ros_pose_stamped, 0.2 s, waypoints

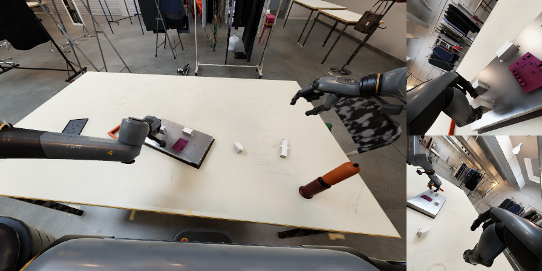R 517 -328 243, 22 26 -94, 61 72 34, 27, tips 16 16 123, 26 76 125, 6 43 74, -13 40 67. L 520 244 65, 17 30 -94, -98 15 -12, 8, tips 17 -29 123, 25 -61 125, 6 -45 63, -14 -43 56. Base. Camera 126 3 541, 64 2 -77, 4 -100 0
right_pose: {position: {x: 0.5174, y: -0.3279, z: 0.2432}, orientation: {x: 0.339, y: 0.925, z: 0.161, w: 0.059}}
right_gripper: {position: 0.0275}
right_thumb: {thumb_x: 0.0163, thumb_y: 0.0159, thumb_z: 0.1234}
right_index: {index_x: 0.0262, index_y: 0.0765, index_z: 0.1246}
right_middle: {middle_x: 0.0056, middle_y: 0.0433, middle_z: 0.0744}
right_ring: {ring_x: -0.0131, ring_y: 0.0404, ring_z: 0.0667}
left_pose: {position: {x: 0.5196, y: 0.2440, z: 0.0652}, orientation: {x: -0.649, y: 0.741, z: 0.058, w: 0.162}}
left_gripper: {position: 0.0079}
left_thumb: {thumb_x: 0.0166, thumb_y: -0.0286, thumb_z: 0.1231}
left_index: {index_x: 0.0248, index_y: -0.0610, index_z: 0.1247}
left_middle: {middle_x: 0.0056, middle_y: -0.0450, middle_z: 0.0635}
left_ring: {ring_x: -0.0136, ring_y: -0.0427, ring_z: 0.0561}
base: {forward: 0.0000, left: 0.0000, turn_left: 0.000}

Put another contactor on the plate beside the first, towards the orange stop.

right_pose: {position: {x: 0.5180, y: -0.3280, z: 0.2430}, orientation: {x: 0.339, y: 0.925, z: 0.161, w: 0.059}}
right_gripper: {position: 0.0277}
right_thumb: {thumb_x: 0.0162, thumb_y: 0.0160, thumb_z: 0.1234}
right_index: {index_x: 0.0259, index_y: 0.0768, index_z: 0.1245}
right_middle: {middle_x: 0.0056, middle_y: 0.0433, middle_z: 0.0741}
right_ring: {ring_x: -0.0132, ring_y: 0.0405, ring_z: 0.0659}
left_pose: {position: {x: 0.5207, y: 0.2440, z: 0.0631}, orientation: {x: -0.648, y: 0.742, z: 0.058, w: 0.161}}
left_gripper: {position: 0.0000}
left_thumb: {thumb_x: 0.0176, thumb_y: -0.0310, thumb_z: 0.1226}
left_index: {index_x: 0.0243, index_y: -0.0584, index_z: 0.1238}
left_middle: {middle_x: 0.0056, middle_y: -0.0444, middle_z: 0.0639}
left_ring: {ring_x: -0.0134, ring_y: -0.0419, ring_z: 0.0568}
